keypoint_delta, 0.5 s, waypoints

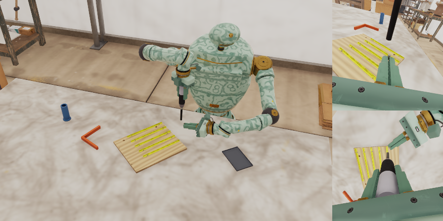R 80 922 1305, 0 100 0, 68 0 -73, 31. L 105 1114 1301, -90 21 38, 39 1 92, 2. Base. Camera 1240, 0 61 79, 100 0 0

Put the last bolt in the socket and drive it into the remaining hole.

R514502498507499492495499507 L500501500499499495502499504 B500500500
